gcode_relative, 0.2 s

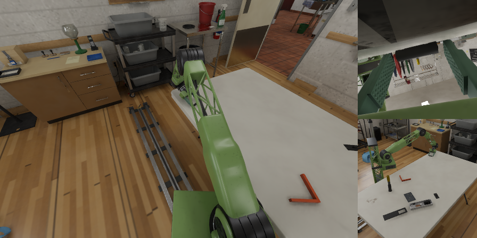R 859 91 14, -64 -65 -42, 72 -70 0, 73. Base. Head 2 48. Camera 19 197 747, 67 2 -74, 3 -100 0

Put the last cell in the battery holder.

G91 G1 X0.0 Y0.0 Z0.0 A0.0 B0.0 C0.0 S52.3
